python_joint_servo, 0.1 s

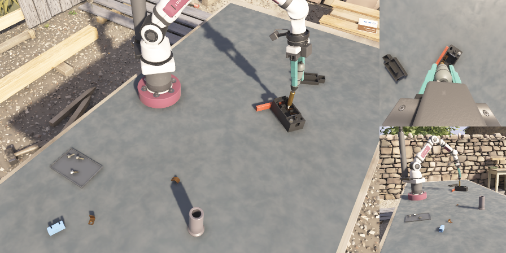R joints 20 35 86 -25 54 26, 463 -200 163, 16 -20 -97, -81 -59 -2, 30. Camera -66 -1007 880, 13 67 -73, 98 -18 0
arm.servo_j([0.346, 0.612, 1.507, -0.430, 0.950, 0.461])
arm.gripper.move(0.030)

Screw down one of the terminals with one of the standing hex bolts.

arm.servo_j([0.345, 0.616, 1.503, -0.430, 0.949, 0.462])
arm.gripper.move(0.000)
